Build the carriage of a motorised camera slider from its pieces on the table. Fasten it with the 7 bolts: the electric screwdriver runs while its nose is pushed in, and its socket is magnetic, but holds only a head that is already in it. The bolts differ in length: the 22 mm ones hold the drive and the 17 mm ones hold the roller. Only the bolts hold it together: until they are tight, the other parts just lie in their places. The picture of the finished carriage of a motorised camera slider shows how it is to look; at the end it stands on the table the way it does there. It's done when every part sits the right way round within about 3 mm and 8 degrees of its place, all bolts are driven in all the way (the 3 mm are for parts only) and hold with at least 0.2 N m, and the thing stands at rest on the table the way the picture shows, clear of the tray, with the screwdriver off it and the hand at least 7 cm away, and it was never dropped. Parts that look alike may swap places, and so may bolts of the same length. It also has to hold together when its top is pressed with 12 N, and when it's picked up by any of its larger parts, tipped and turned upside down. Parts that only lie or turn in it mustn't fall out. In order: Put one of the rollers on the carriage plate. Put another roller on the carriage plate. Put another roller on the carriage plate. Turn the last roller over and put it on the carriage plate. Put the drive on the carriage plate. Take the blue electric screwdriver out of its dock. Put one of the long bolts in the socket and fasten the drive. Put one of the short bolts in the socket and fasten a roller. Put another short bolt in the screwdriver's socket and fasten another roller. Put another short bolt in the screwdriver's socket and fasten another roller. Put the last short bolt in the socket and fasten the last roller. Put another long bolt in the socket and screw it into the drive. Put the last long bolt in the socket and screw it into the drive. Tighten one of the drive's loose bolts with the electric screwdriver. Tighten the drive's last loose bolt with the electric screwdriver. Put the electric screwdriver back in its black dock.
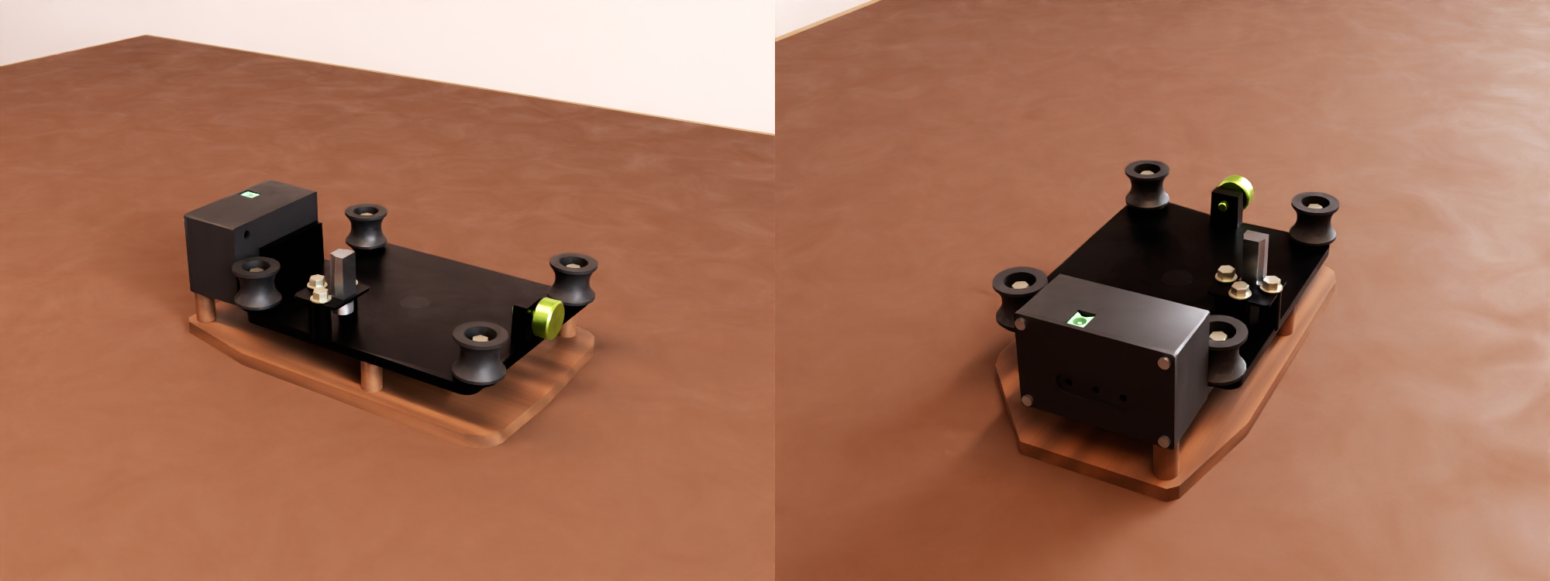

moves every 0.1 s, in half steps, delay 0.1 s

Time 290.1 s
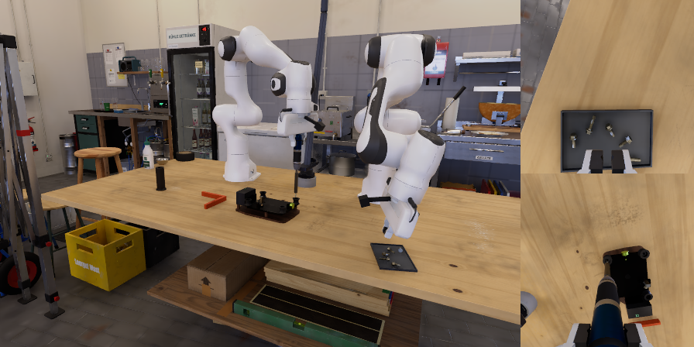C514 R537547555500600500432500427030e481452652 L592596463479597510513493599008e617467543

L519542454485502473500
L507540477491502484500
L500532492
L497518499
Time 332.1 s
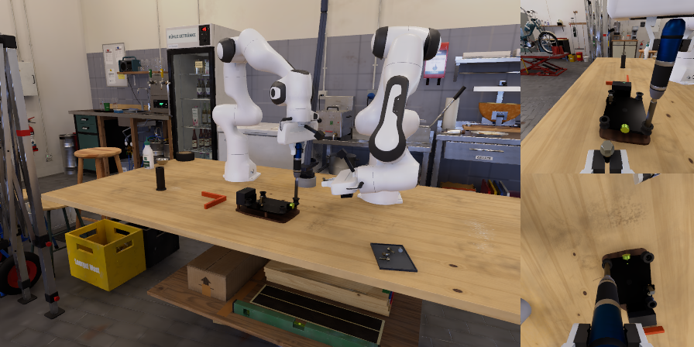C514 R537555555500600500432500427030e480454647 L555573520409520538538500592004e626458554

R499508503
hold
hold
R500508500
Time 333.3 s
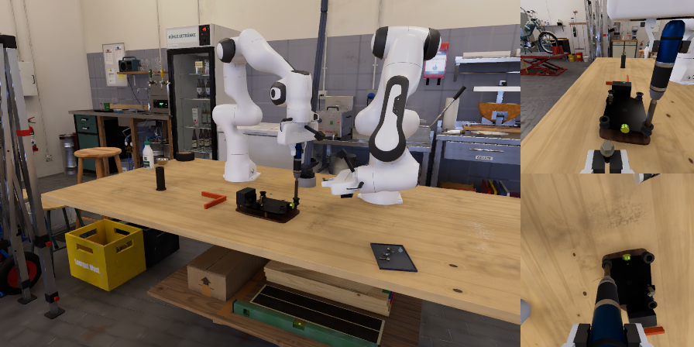C514 R537555555500600500432500427030e480454647 L555573520409520538538500592004e626458554

hold
hold
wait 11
R498504501500498500500
R498498501500496500500
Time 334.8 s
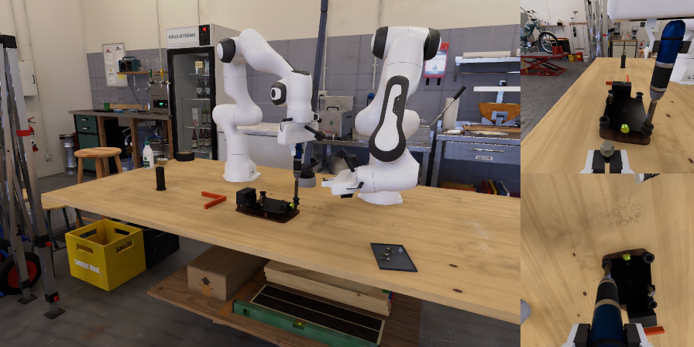C514 R537555555500600500432500427030e480454647 L555573520409520538538500592004e626458554

R498494501500496500500
R499496503
R500496500
R500494500
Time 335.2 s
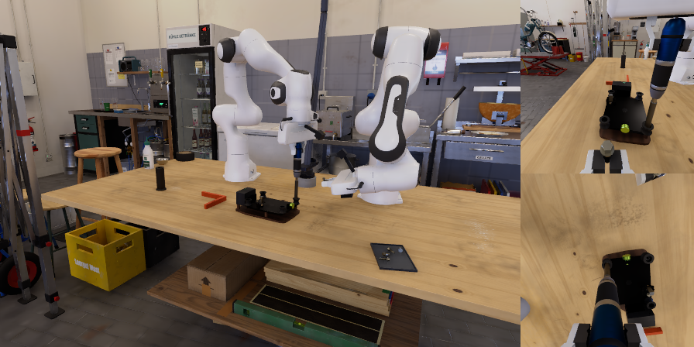C514 R537554555500600500433500425030e480454647 L555573520409520538538500592004e626458554

R500492500
R500492500
R500492500
R500492500
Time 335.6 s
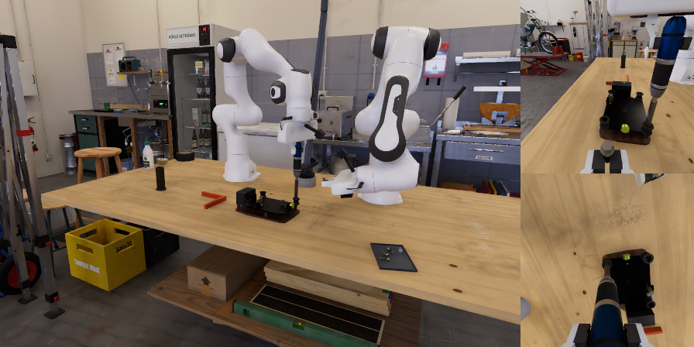C514 R537554555500600500433500425030e480454648 L555573520409520538538500592004e626458554

hold
hold
hold
hold
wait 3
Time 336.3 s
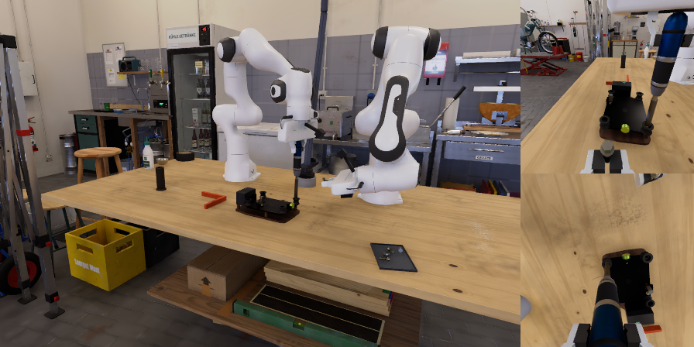C514 R537553555500600500433500425030e480453648 L555573520409520538538500592004e626458554

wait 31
R499492498
R499478498
R501456497
R501434496
R506422486
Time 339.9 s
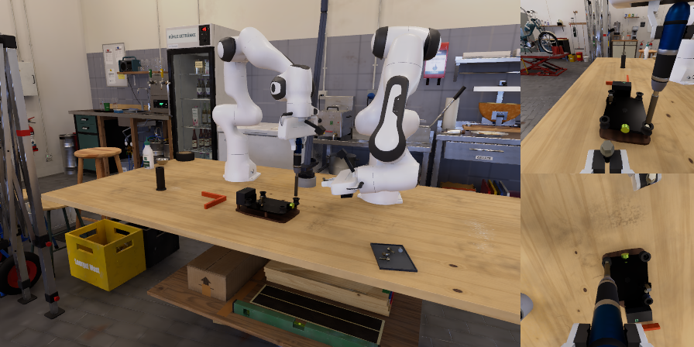C514 R537549555500600500434500425030e481453650 L555573520409520538538500592004e626458554

R515424468
R526432450
R533442433
R538448427
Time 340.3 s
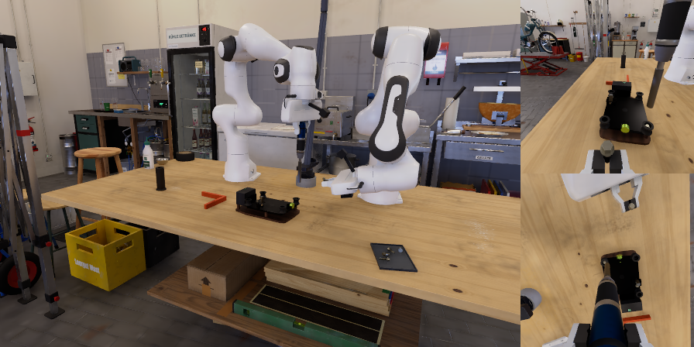C514 R540533548500600500434500425030e481453649 L555573520409520538538500592004e626458554

R541452424500502500500e501544416
R544450425
R544450425
R542450432
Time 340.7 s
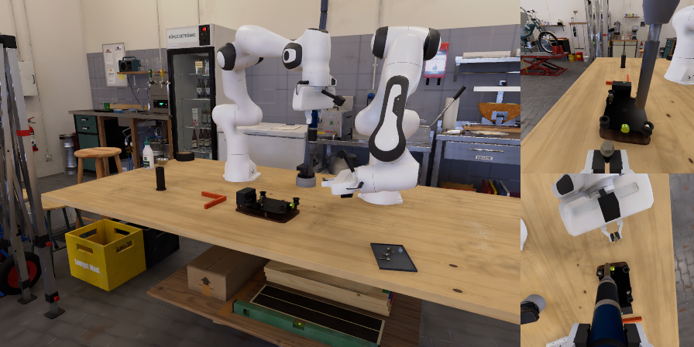C514 R547524535499600500433500426030e482462632 L555573520409520538538500592004e626458554

R533458439
R525474454499502498500
R515498474
R507510489498500501500
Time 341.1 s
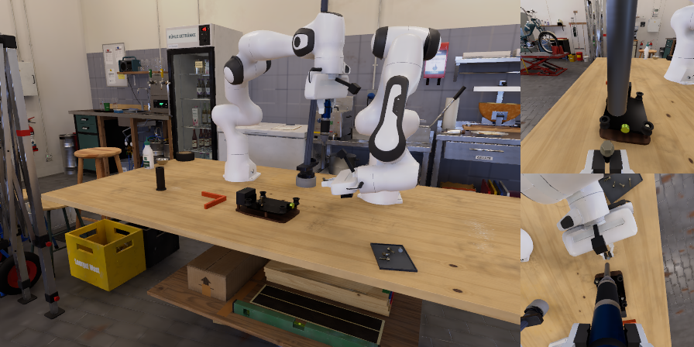C514 R555515521500600501432501426030e490475619 L555573520409520538538500592004e626458554

R503508497
hold
hold
hold
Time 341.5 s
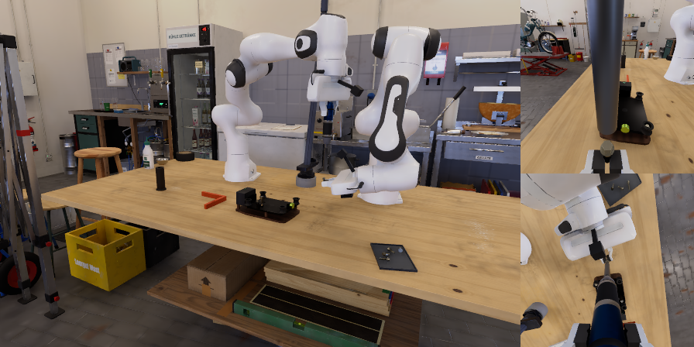C514 R556517519500600500432500426030e491476618 L555573520409520538538500592004e626458554

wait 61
R498504501
R498518501
R497528499
R498528501
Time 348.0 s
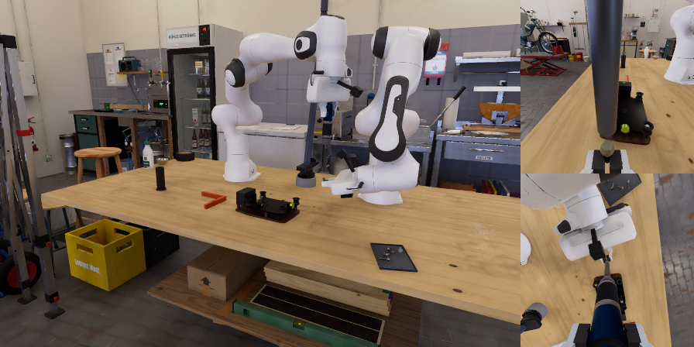C514 R556518519500600500432500426030e490476618 L555573520409520538538500592004e626458554

R498520501
R501514502
R500510500 L500498500
R500510500
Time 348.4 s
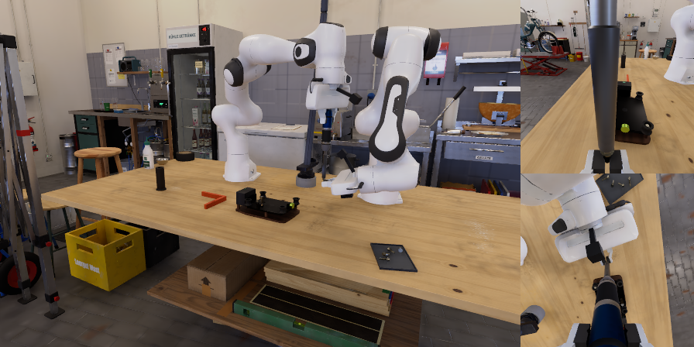C514 R556523519500600500432500426030e489475619 L555573520409520538538500592004e626458554

R500510500
hold
R500510500
R500510500
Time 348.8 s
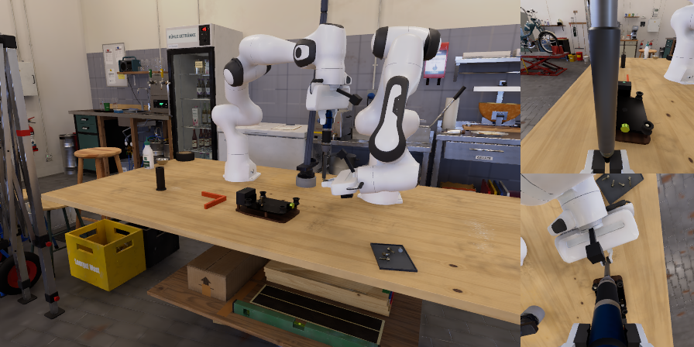C514 R556523519500600500432500426030e489475619 L555573520409520538539500592004e626458554

R500510500
hold
hold
hold
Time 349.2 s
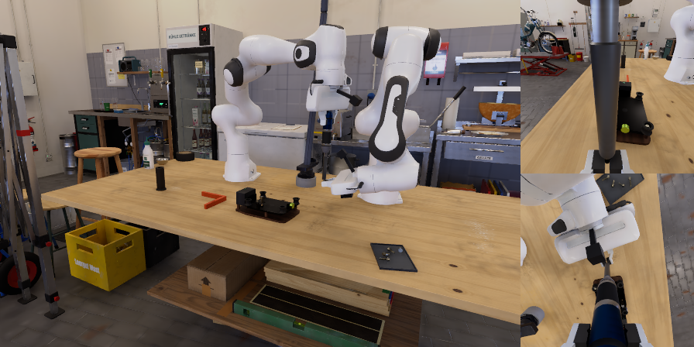C514 R556524519500600500432500426030e489475619 L555573520410520538538500592004e626458554

hold
hold
hold
hold
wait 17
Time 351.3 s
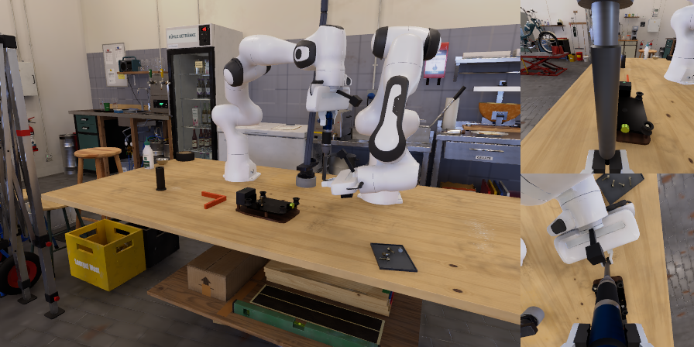C514 R556524519500600500432500426030e489475619 L555573520409520538538500592003e626458554

hold
hold
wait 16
L500500500500500500514
L500500500500500500512
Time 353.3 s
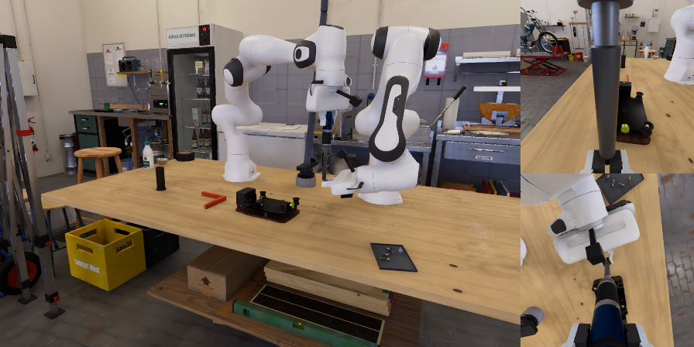C514 R556524519500600500432500426030e489475619 L555573520409520538538500592004e626458554

hold
hold
R498490501 L506498498
R497478503 L520496491
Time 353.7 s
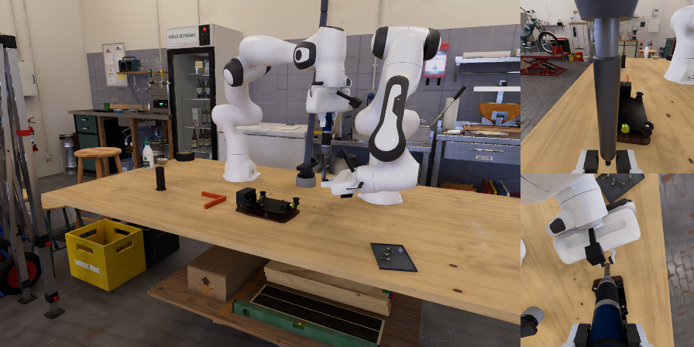C514 R556525519500600500432500426030e489475618 L555573520409520538539500592016e626458554

R487472512 L538496480497500497500
R466486538 L555502462489502487500
R444504562 L563514447480504475500
R436516575 L561532435469506462500
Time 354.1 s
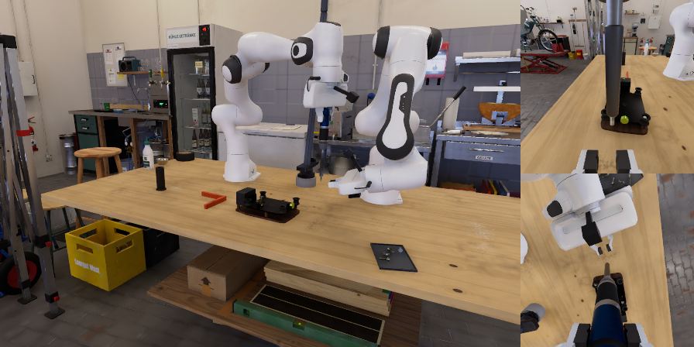C514 R554521521500600500432500426030e486471622 L561573517410522537539501592016e628457555

R434518577 L557544428462508451493
R432520578 L554548424458510446500
R432518578 L556548424458512446500
R430520577 L558548423460514446500
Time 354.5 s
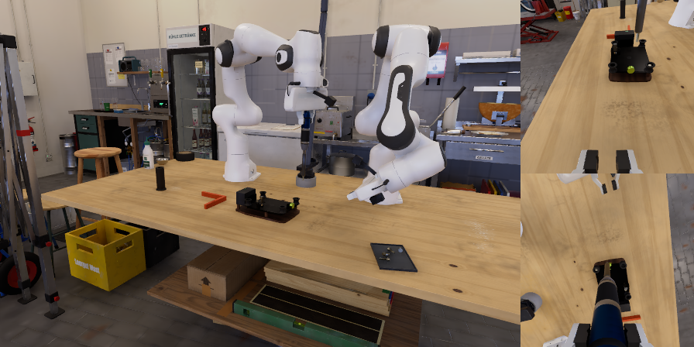C514 R539525538500600500432500426030e479456641 L575581501426559532546510588015e627456557

R430520577 L559546421461514443500
R430522577 L559544421463516442500
R430520577 L558544423465518442500
R432520576 L558544423466518444500
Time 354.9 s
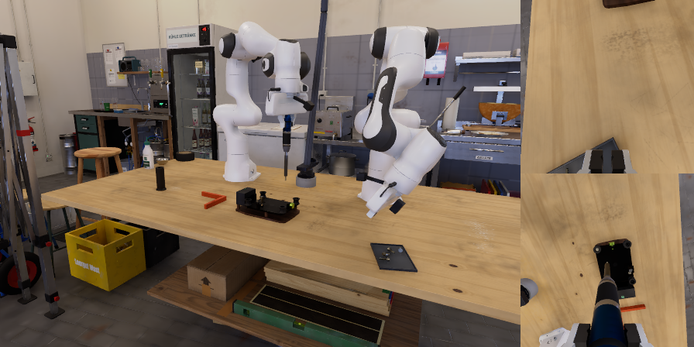C514 R524530554501600500432500426030e482449663 L588590486458589519560511579008e624458554

R435520573 L552546431469516447500
R438524570 L541550445476514457500
R448530560 L527550464485510471500
R468542539 L514542483491504486500
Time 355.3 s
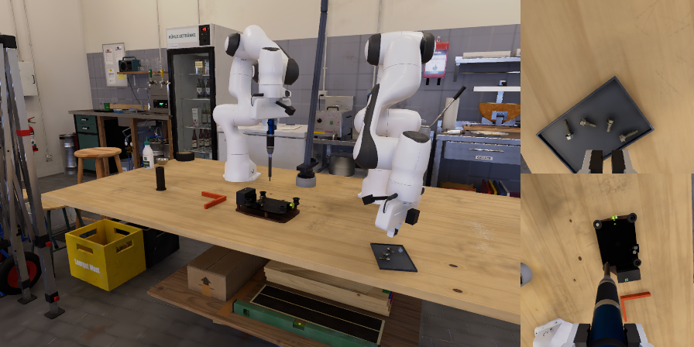C514 R510535569501600499432500426030e487449682 L599599471494600504572502570008e618464546

R486548517 L503530497
R495544504
R499528498 L501506502
R499512498
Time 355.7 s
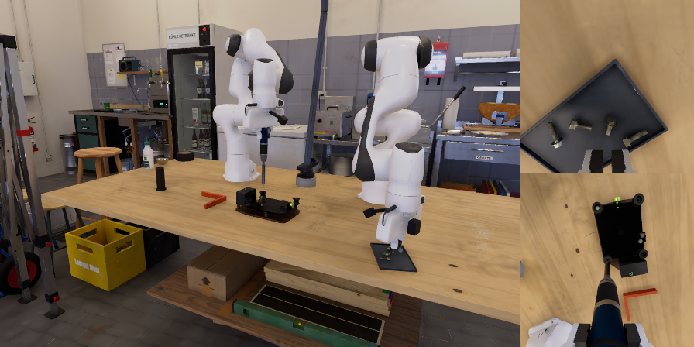C514 R506545575500600500432500426030e487449684 L601606470500600501573500568008e615468542

L500500500
R500498500
hold
hold
hold
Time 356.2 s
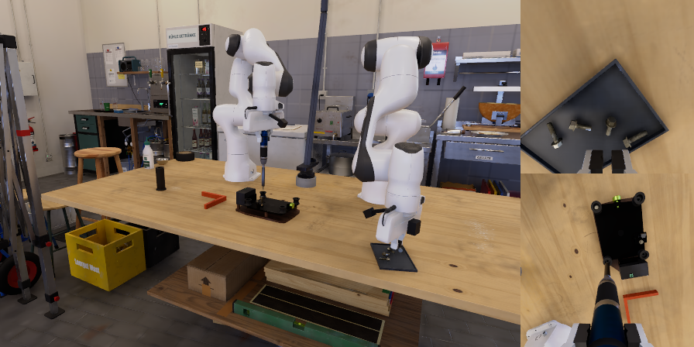C514 R506546574500600500432500426030e486449683 L601606469500600500573500568008e615468542

hold
hold
hold
hold
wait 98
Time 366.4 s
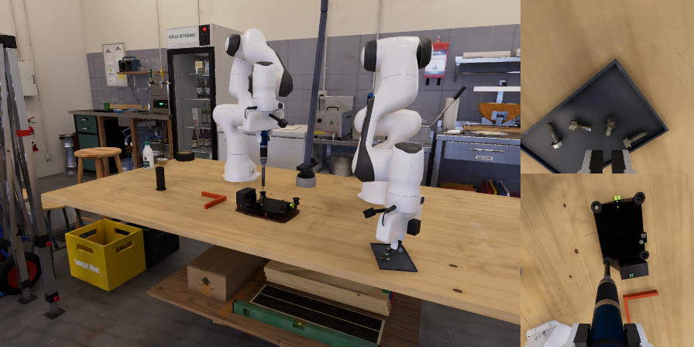C514 R506546574500600500432500426030e486449683 L601606469500600500573500568008e615468542

hold
hold
hold
hold
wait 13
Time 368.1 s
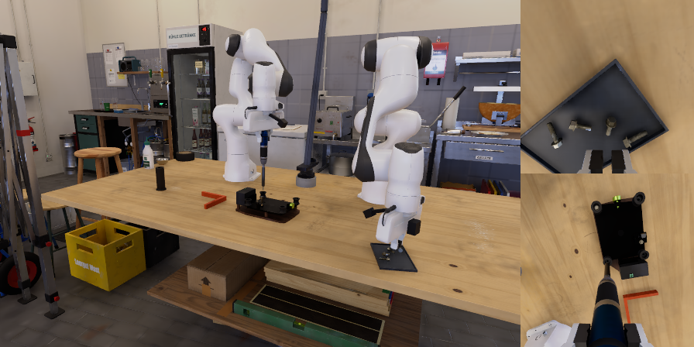C514 R506546574500600500432500426030e486449683 L601606469500600500573500568008e615468542

hold
hold
hold
hold
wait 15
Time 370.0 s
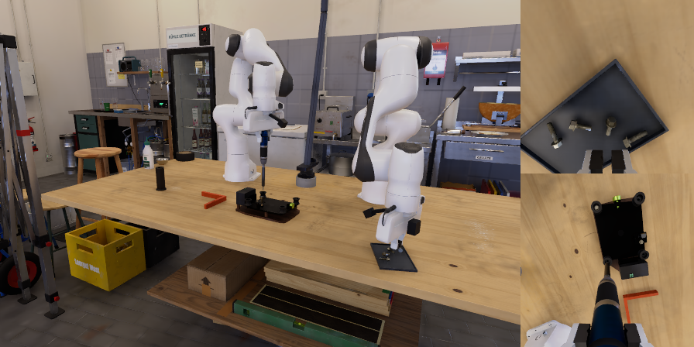C514 R506546574500600500432500426030e486449683 L601606469500600500573500568008e615468542

hold
hold
hold
hold
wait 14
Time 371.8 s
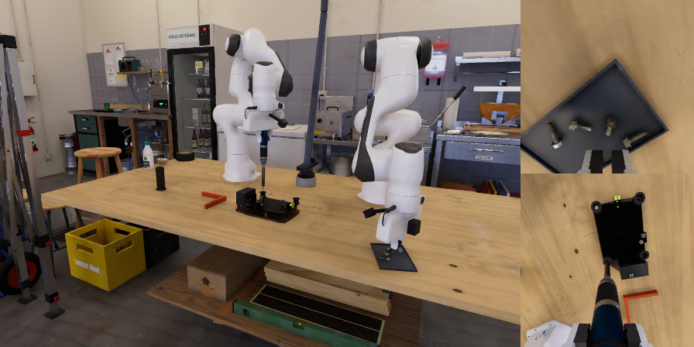C514 R506546574500600500432500426030e486449683 L601606469500600500573500568008e615468542

hold
hold
hold
hold
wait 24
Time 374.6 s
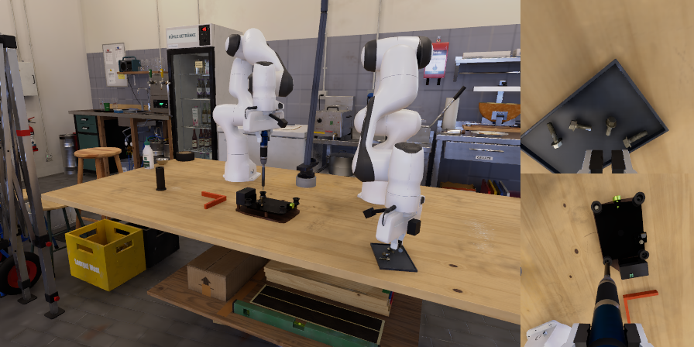C514 R506546574500600500432500426030e486449683 L601606469500600500573500568008e615468542

hold
hold
hold
hold
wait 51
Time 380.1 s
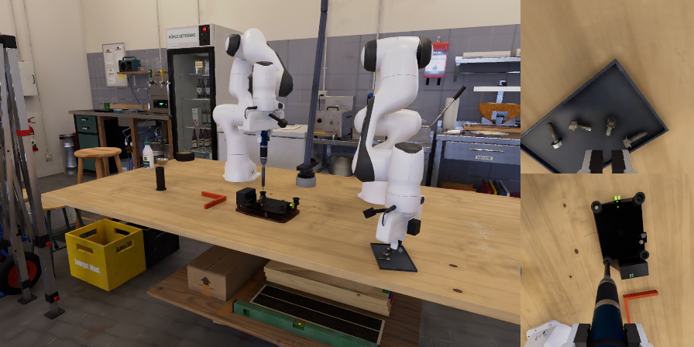C514 R506546574500600500432500426030e486449683 L601606469500600500573500568008e615468542

hold
hold
hold
hold
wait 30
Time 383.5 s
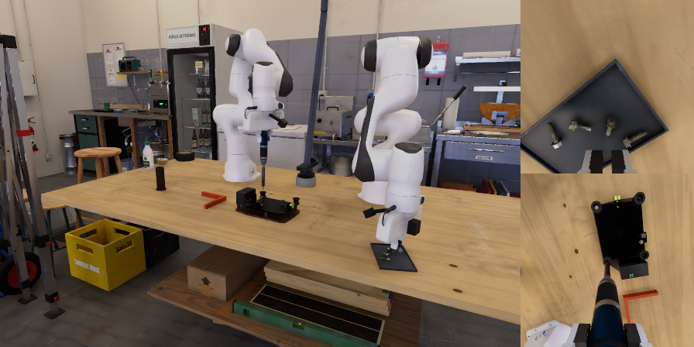C514 R506546574500600500432500426030e486449683 L601606469500600500573500568008e615468542

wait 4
L500500500500500500505
hold
hold
R500502500 L499504503500508500500
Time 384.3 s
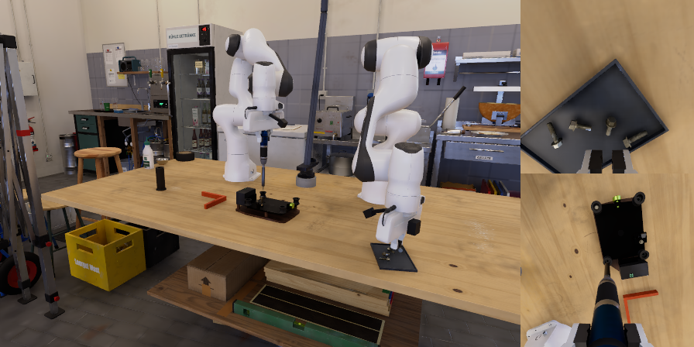C514 R506546575500600500432500426030e486449683 L601606469500600500573500568009e615468542

R500508500 L497506505500518500497
R498514501 L497510505500528500500e512502492
R498514501 L495510506500534500500
R500510500 L495512506500530500500
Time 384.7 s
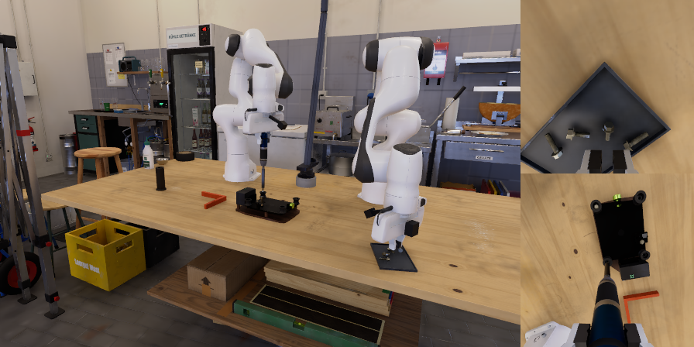C514 R506549575500600500432500426030e486449682 L601607470500600500582500557009e616468542

R500504500 L495510504500522500500
R500502500 L501512502500510500500
R499502498 L500512500
R499504498 L500510500
